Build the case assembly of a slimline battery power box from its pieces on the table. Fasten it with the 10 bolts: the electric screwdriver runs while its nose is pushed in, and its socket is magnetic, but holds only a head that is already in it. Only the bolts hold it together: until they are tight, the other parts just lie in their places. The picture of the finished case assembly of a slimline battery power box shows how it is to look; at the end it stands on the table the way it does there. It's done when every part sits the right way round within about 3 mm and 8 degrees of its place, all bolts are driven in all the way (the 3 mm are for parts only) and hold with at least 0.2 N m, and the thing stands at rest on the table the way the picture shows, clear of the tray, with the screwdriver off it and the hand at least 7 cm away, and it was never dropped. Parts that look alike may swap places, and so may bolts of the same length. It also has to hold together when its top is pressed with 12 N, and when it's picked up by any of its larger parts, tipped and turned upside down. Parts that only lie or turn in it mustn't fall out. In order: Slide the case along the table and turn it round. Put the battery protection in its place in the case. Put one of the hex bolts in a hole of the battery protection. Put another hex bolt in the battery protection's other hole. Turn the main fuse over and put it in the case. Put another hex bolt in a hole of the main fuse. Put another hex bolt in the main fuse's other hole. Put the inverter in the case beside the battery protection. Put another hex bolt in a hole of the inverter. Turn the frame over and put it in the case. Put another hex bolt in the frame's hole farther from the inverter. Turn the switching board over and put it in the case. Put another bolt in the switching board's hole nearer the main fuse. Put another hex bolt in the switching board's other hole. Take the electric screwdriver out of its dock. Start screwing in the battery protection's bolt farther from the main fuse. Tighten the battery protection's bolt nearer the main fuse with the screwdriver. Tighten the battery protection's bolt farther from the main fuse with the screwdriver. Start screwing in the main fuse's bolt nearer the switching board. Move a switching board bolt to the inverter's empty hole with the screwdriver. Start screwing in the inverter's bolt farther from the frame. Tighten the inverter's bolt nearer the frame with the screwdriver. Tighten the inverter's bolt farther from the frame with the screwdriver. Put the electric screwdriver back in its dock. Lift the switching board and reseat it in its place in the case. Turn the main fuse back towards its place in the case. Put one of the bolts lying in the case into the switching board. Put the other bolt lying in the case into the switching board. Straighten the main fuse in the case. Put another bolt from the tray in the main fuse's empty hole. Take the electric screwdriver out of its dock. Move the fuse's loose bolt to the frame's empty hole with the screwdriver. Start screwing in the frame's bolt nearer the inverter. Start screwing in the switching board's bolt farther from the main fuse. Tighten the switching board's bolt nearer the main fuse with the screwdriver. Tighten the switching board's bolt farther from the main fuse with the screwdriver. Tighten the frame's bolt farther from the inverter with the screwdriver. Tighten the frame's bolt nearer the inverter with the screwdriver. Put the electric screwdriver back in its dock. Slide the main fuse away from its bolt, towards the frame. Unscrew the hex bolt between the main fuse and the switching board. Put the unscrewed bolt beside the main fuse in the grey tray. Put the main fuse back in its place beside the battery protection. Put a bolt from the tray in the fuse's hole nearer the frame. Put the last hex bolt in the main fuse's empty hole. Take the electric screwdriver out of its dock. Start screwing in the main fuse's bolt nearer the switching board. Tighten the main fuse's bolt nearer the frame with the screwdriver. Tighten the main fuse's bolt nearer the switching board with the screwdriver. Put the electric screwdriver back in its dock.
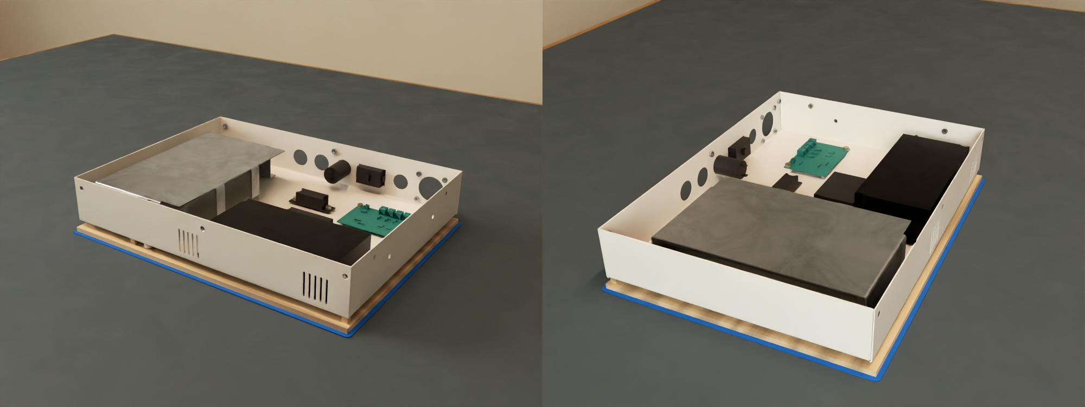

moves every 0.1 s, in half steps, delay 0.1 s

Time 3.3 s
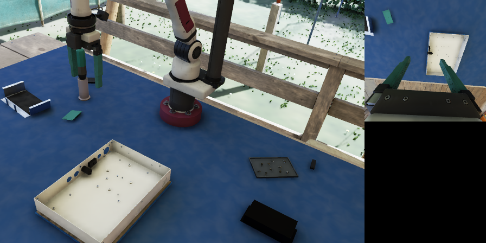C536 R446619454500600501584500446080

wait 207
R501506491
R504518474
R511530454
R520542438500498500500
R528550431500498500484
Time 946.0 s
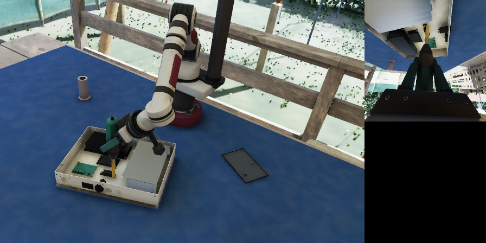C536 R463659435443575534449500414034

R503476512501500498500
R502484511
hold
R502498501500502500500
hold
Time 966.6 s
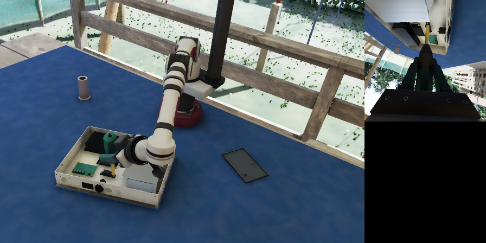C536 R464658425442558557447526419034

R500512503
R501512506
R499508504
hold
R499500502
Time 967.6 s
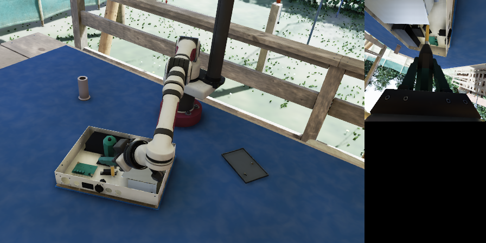C536 R463661426442557558447527420034

hold
hold
R503498500
R504498498
hold
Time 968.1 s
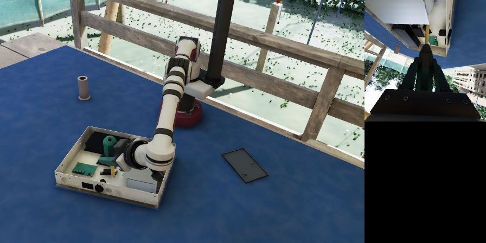C536 R463661426442557558447527420034

R500502500
hold
R500502503
hold
R502500501
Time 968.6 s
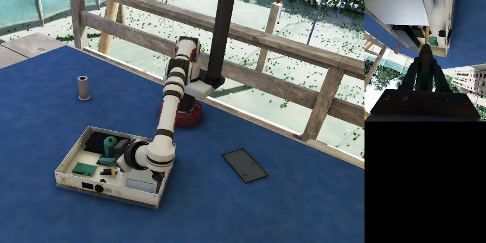C536 R464661426442557558447527420034

R502504501
R500506503
hold
R500498500
R500494497
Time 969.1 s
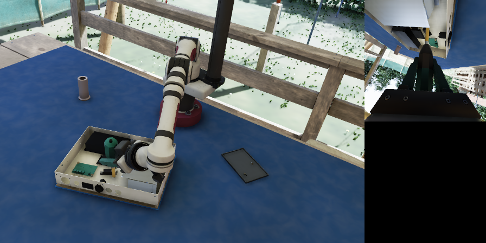C536 R464662427442557558447527420034

R498492499497500498500
R499492509491500499500
R500494517484500498500
R500496520481500499500
R501494518481502496500
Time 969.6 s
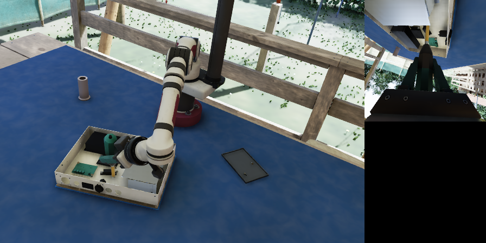C536 R463661428442561554448522418034

R501494518481502496500
R500496520481500499500
R500496520481500499500
R499496519482500497500
R499498519482500497500
